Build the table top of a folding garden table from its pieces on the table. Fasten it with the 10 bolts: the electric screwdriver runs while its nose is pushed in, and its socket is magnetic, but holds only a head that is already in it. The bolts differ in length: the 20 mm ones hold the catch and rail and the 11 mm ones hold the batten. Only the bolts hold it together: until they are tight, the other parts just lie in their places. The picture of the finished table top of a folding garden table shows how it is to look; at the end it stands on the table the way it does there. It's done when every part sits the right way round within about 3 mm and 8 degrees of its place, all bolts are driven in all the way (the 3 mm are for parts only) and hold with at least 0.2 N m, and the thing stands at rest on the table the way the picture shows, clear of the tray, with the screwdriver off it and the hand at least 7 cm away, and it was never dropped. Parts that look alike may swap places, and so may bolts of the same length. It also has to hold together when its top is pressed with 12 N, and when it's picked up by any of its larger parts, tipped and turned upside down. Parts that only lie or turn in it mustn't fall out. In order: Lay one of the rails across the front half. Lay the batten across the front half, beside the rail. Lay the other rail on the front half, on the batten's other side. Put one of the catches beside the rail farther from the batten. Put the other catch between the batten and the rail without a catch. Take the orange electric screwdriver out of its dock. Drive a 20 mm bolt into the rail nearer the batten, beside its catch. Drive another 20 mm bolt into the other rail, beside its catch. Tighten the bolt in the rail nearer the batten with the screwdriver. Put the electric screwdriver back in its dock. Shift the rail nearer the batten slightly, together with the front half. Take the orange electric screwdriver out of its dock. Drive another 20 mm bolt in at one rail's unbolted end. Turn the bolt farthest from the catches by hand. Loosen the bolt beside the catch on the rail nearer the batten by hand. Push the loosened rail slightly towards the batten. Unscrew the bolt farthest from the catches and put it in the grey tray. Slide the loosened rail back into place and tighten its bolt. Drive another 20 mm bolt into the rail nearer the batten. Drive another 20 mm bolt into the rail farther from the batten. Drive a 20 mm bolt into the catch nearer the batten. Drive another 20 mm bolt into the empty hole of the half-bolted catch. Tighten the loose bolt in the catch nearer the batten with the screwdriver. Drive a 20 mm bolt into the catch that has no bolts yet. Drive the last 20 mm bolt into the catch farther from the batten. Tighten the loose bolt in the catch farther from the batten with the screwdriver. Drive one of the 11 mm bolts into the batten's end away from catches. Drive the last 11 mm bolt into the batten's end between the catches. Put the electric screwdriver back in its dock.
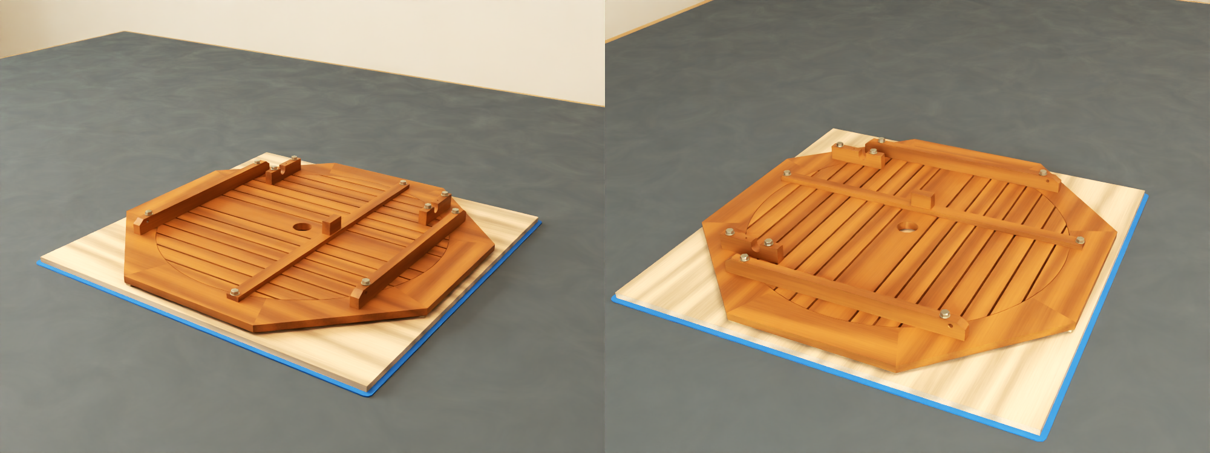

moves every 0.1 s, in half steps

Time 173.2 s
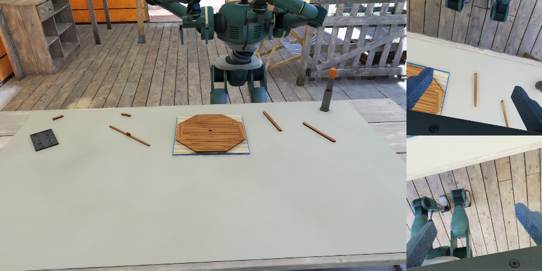C535 R487626638500600499400500496110e434576690 L564618631501600499600499505110e634594635

hold
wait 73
E492502
E470507
E437515
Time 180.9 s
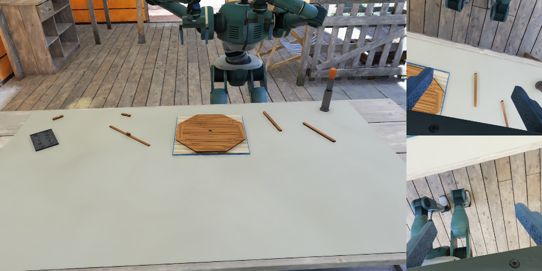C535 R487626638500600499400500496110e434576690 L564618631501600499600499505110e634594635

E404523
E380529
E370531
E376530
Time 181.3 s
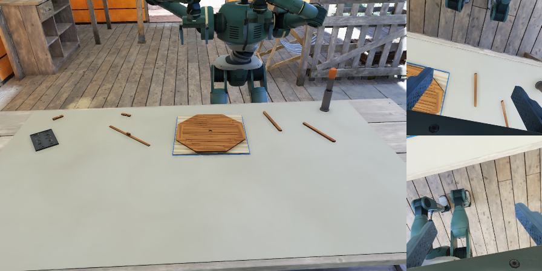C535 R487626638500600499400500496110e434576690 L564618631501600499600499505110e634594635

E397525
E430517
hold
hold
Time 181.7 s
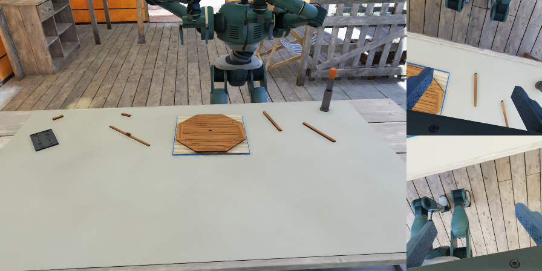C535 R487626638500600499400500496110e434576690 L564618631501600499600499505110e634594635

hold
hold
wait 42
E505500
E524500
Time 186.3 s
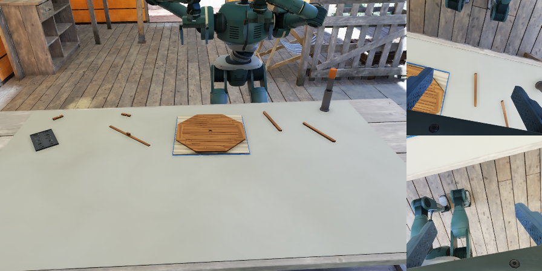C535 R487626638500600499400500496110e434576690 L564618631501600499600499505110e634594635

E553500
E586500
E615500
E637500
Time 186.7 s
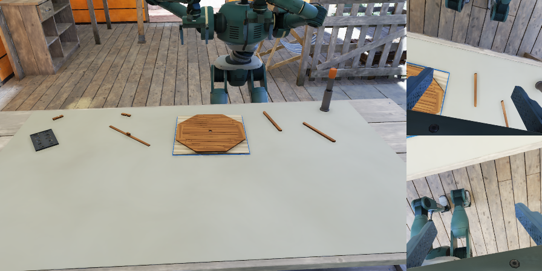C535 R487626638500600499400500496110e434576690 L564618631501600499600499505110e634594635

E650500
E653500
E644500
E626500
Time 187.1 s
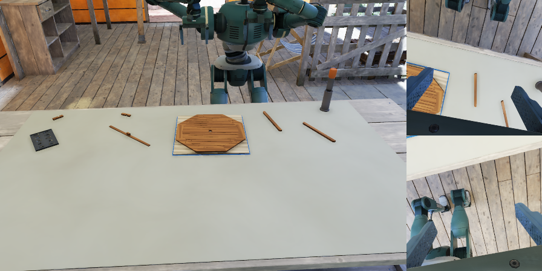C535 R488626638500600499400500496110e434576690 L564618631501600499600499505110e634594635

E598500
E564500
hold
hold
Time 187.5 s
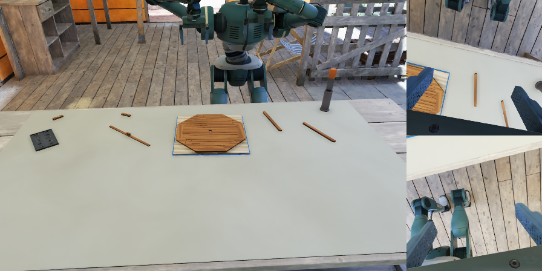C535 R487626638500600499400500496110e434576690 L564618631501600499600499505110e634594635

hold
hold
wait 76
R498502499500504497500
R497504497500510494500e496506507
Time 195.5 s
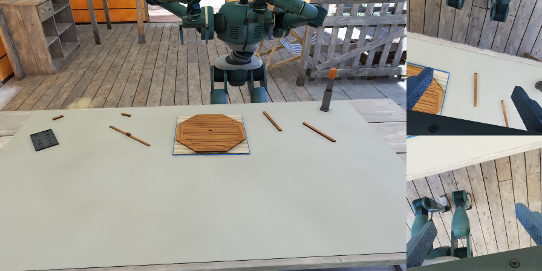C535 R487626638501600499400501497110e434577690 L564618631501600499600499505110e634594635

R495506496501514490500
R494508495500518487500e491510513
R494510492500522484500
R494512492502526483500e489516519
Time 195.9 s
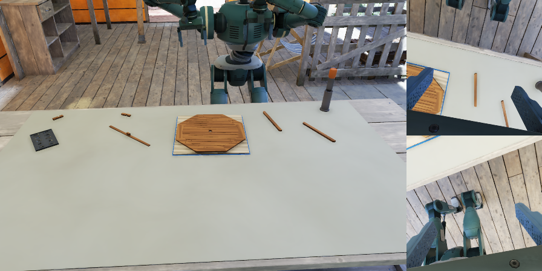C535 R486628637510599499401510511110e431580693 L564618631501600499600499505110e634593635

R493514489501530480500e489518522
R492514488501534477500e486524522
R493516486504536474500e485530521
R496520483506536471500e486534520
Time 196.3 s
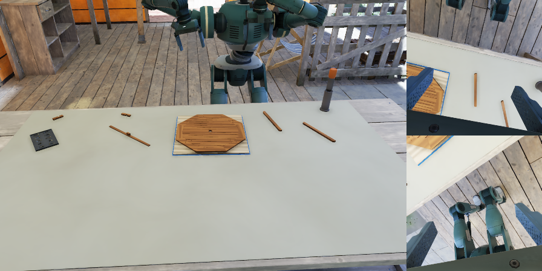C535 R485631634527596496410526535110e429585698 L564618631501600499600499505110e634593635

R498522480508538470500e484538518
R500522479507540467500e484542515
R502524476509540468500
R507526474513540466500
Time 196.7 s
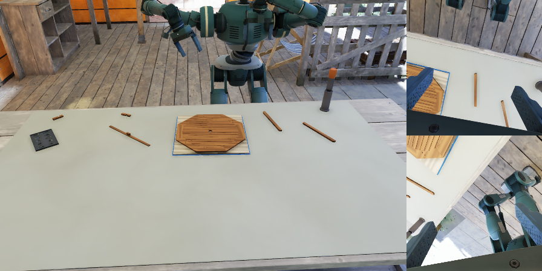C535 R485636630547588491433543561110e425594701 L564618631501600499600499505110e634593635

R511528472514538465500e488548505
R513530472514538465500e489552501
R518530470517536465500e491550495
R523530470520532467500e493544489
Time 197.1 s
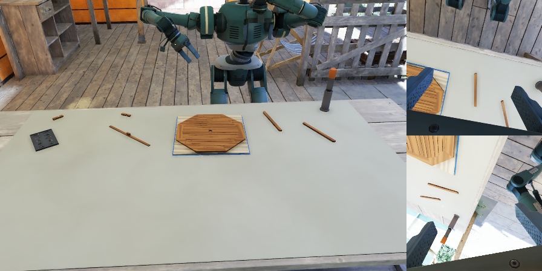C535 R488643623566573484466548581110e423604701 L564618631501600499600499505110e634594635

R525532471522530469500e495542485
R528530471523530470500
R530528471522526471500
R532534475524524475500
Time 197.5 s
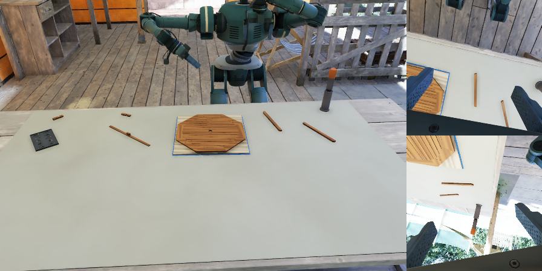C535 R495649617578560480495537593110e422612696 L564618631501600499600499505110e634594635

R531532476524522478500
R529530478521520481500
R528528479520516483500e504520474
R528526482520514486500 Le500500500
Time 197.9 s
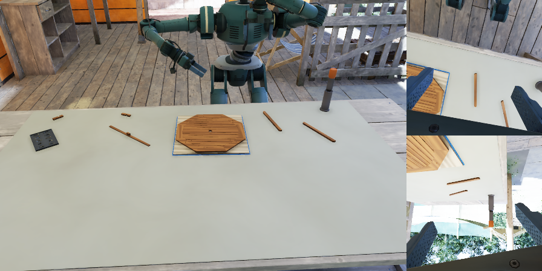C535 R502656612583551478514520597110e423619691 L564618631501600499600499505110e634593635

R527524484518514489500e504508474
R523524488518512492500 Le497504500
R519516487514510493500e503496479
R516520493512508495500
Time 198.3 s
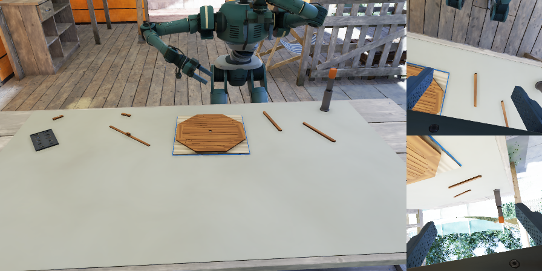C535 R507661610585548477523505597110e424622686 L564618631501600499600499505110e634593635

R511510493508506497500
R510514498508504497500
R505506497
hold
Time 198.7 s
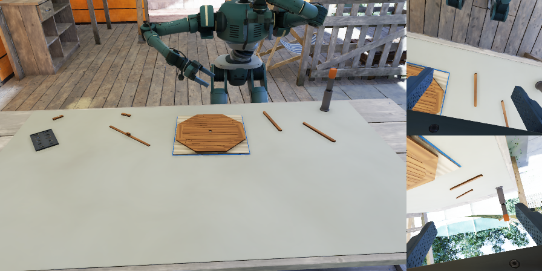C535 R509663608585547476527500596110e424622684 L564618631501600499600499505110e634593635

hold
Re500492497
hold
hold
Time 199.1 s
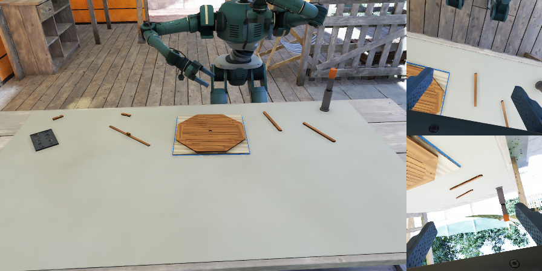C535 R509663608585547476526500596110e424621684 L564618631501600499600499505110e634593635

hold
hold
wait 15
L504502498502496504500e512496505
L510504498506490508500e529492512
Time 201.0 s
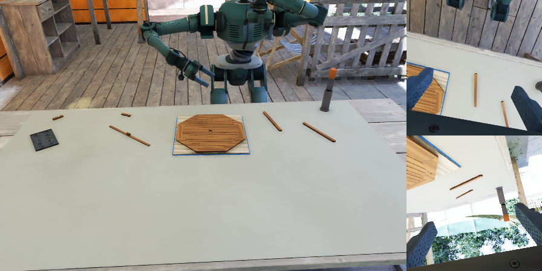C535 R509663608585547477526500596110e424621684 L564618630500600500600500506110e635593636

L522508495510480516500e554492523
L532510493516470524500e576504528
L542510491521462531500
L546510489524456534500
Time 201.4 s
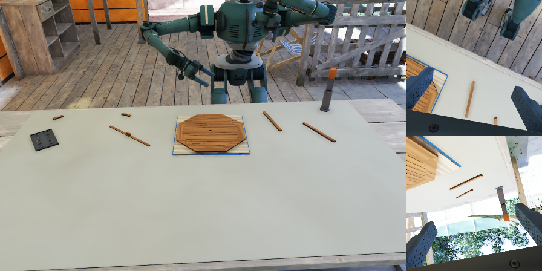C535 R509663608585547476527500596110e424621684 L571620629482598509595515528110e650594641

L547512488525454535500
L549512486525452535500
L548512484525452532500
L548512484524452531500
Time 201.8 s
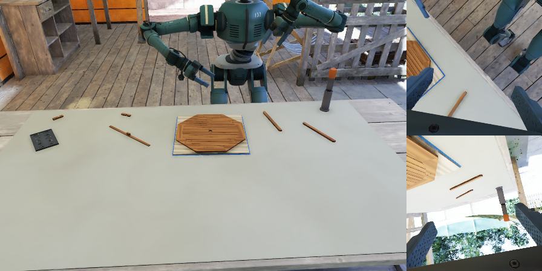C535 R509663608585547477526500596110e424621684 L581622625453587515572528563110e668606652

L546512484523452528500
L546510484523452528500
L544510482522454527500
L546510484520456525500
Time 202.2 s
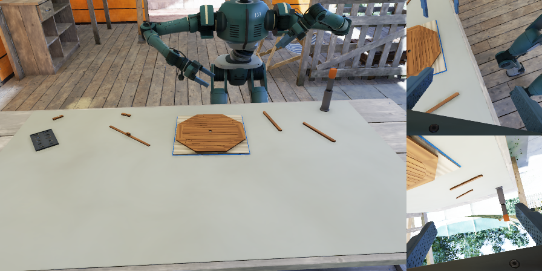C535 R509663608585547477526500596110e424621684 L592624621431572508538527588110e680614666

L546508484520456525500
L546508484520454523500
L547510482520454523500
L548510481520454523500
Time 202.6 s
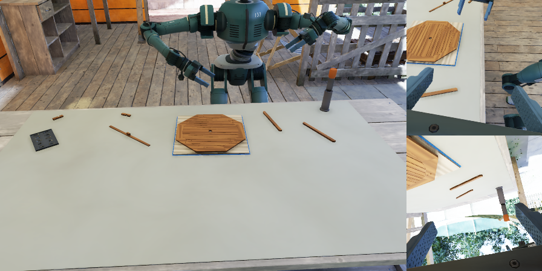C535 R509663608585547477526500596110e424621684 L602626617419559492501516599110e687617682

L548510481519456521500
L545510481516458519500
L536508486511468515500
L523506491508478509500
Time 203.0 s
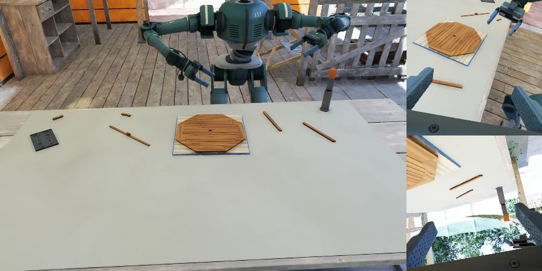C535 R509663609585547476526500596110e424621684 L612628613417549473470502595110e691616695

L512504495506488505500
hold
hold
hold
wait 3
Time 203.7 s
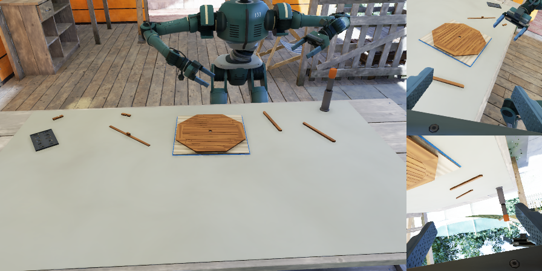C535 R509663608585547476526500596110e424621684 L614629612417548470465499594110e691616697

B503497500
B509492500
B515487500
B520482500
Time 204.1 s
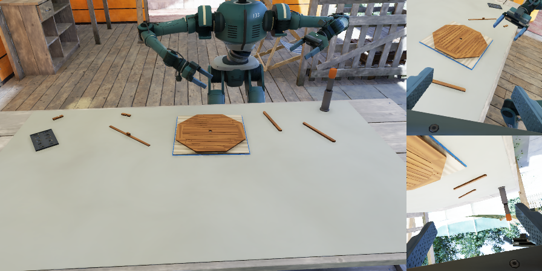C535 R505663604585547476527500596110e421621680 L610629608417548470465499594110e688616693

B525478500
B530474500
B534470500
B537467500
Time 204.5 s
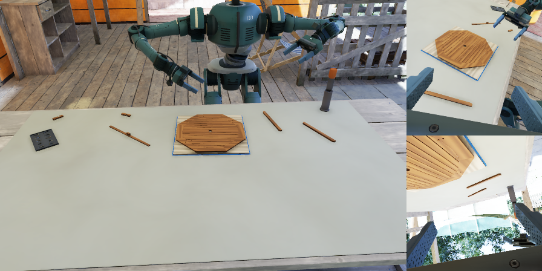C535 R494663590585547476527500596110e411621667 L599629593417548470465499594110e678616680

B539466500
B540465500
B541464501
B541463501
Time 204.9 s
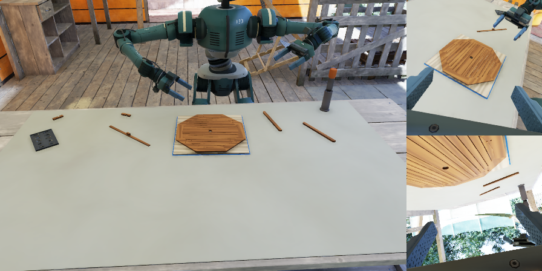C535 R479663571585547477526500596110e396621649 L584629575418548470465499594110e663616662

B540464500
B539466500
R500500500 B536468500
B533471500
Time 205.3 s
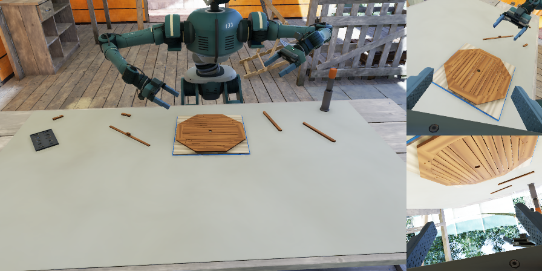C535 R465663554585547477526500596110e382621631 L570629558418548470465499594110e649616645

B529475500
B524479500
B519483500
B514487500
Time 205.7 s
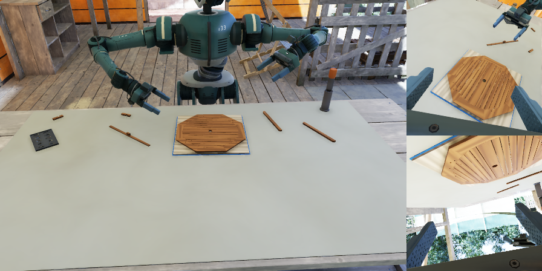C535 R457663543585547477526500596110e373621620 L562629547418548470465499594110e639616633

B508493500
hold
hold
hold
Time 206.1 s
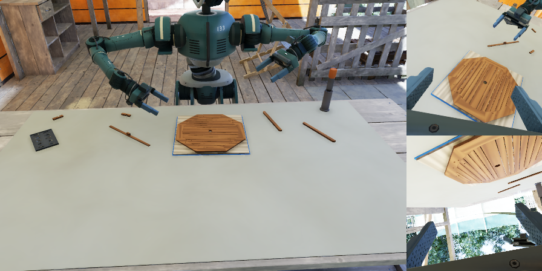C535 R456663542585547477526500596110e371621618 L561629546418548470465499594110e638616631

hold
hold
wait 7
L500504500
L500514500
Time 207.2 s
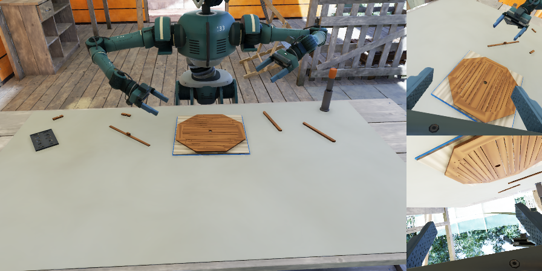C535 R456663542585547477526500596110e371621618 L561629546418548470465499594110e638616631

L500528500
L500544500
L499558502
L498566499
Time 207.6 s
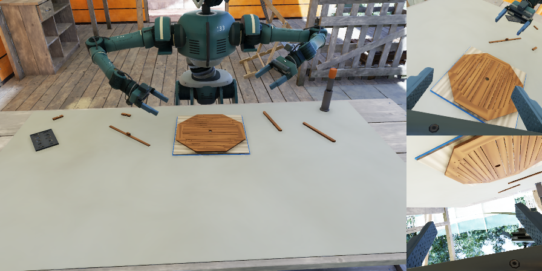C535 R456663542585547477526500596110e371621618 L561638546417548470465499594110e638617632

L498568499
L497570497
L497566497
L497562497
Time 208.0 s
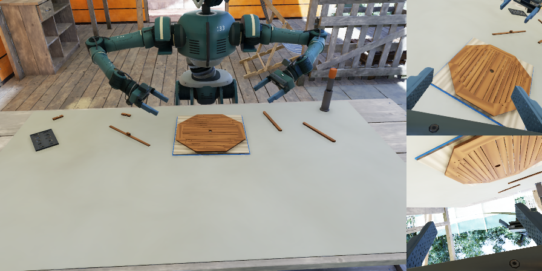C535 R456663542585547477526500596110e371621618 L560653546417548470465499594110e638620631

L498552499
L500536500
L499518502
L500506500
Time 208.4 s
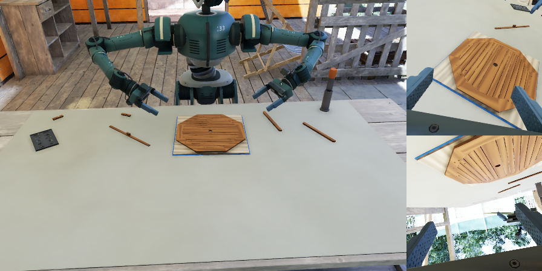C535 R456663542585547477526500596110e371621618 L560661546417548470465499594110e637622630

L500502500
hold
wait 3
E486502
E458507
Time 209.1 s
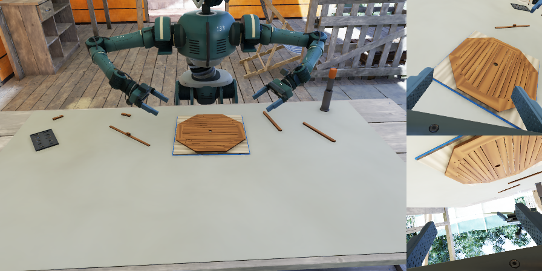C535 R456663542585547477526500596110e371621618 L560661546418548470465499594110e637622630

E424512
E398516
E387518
E395517
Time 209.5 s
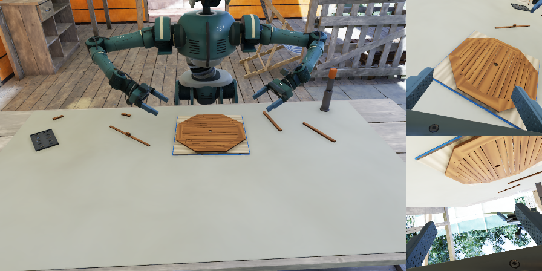C535 R456663542585547477526500596110e371621618 L560661546418548470465499594110e637622630

E422512
hold
hold
hold
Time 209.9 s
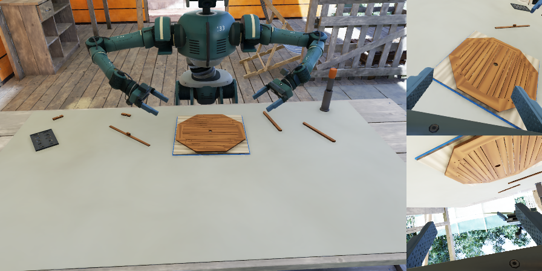C535 R456663542585547477526500596110e371621618 L560661546418548470465499594110e637622630

hold
hold
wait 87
L504502500500502496460
L514506501502504490460
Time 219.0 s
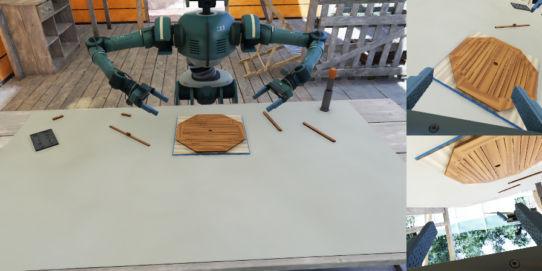C535 R456663542585547477526500596110e371621618 L560662546418549470465499594107e637622630

L530512503507508482460
L550520506509512470460
L564526507512514461460
L574528508512516455460
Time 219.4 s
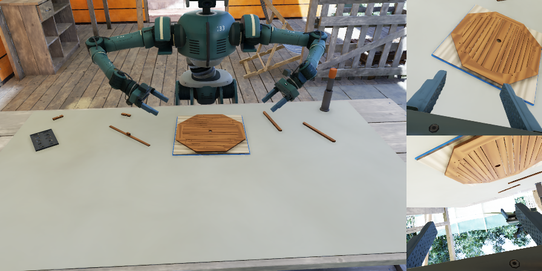C535 R456663542585547477526500596110e371621618 L570665547428566480473499596071e637621628

L580530506512518451460
L584530506511518448461
L584528504509518448500
L586528506509518448500e495492478
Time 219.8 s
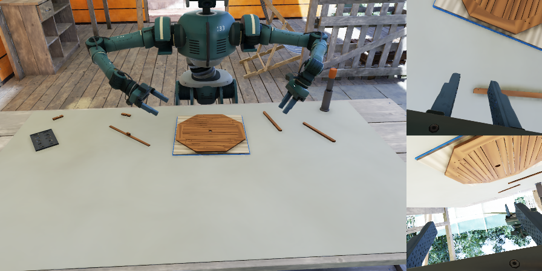C535 R456663542585547477526500596110e371621618 L587672548456589494486500599035e636621624

L584528506507518448500
L586526504503518448500
L586524504501518448500
L584522504501518448500
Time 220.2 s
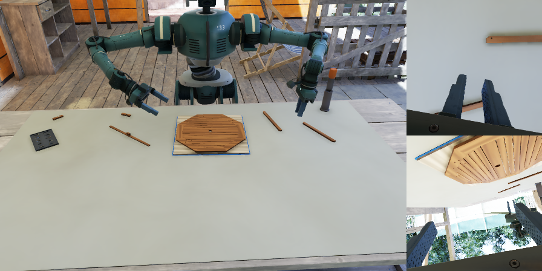C535 R456663542585547477526500596110e371620618 L605678549492600500499500600023e636620621

L580522502498518450500
L574520502498518454500
L562516501498514464500
L542510500497510476500
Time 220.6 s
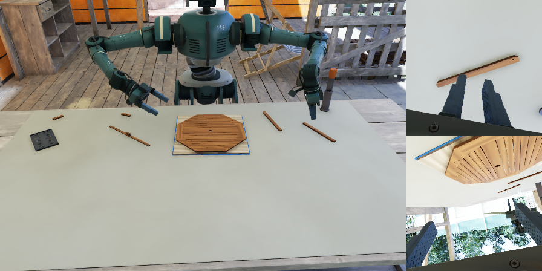C535 R456663542585547477526500596110e371620618 L621682549525597498511499599023e636620621

L522506499499506486500
hold
L500500500500500498500
hold
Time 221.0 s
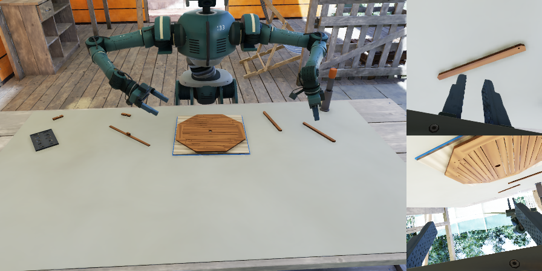C535 R456663542585547477526500596110e371620618 L624683549532595497514499599023e636620621

L500500500
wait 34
L500500500500500500505
L502502498500506502500
L504508498500512504500
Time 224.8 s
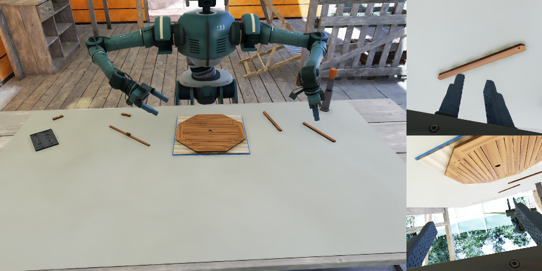C535 R456663542585547477526500596110e371620618 L624683549531595496516499599028e636620622

L506514498502522508500
L508518498503534512500
L512522499505544514500
L514524499507550516500
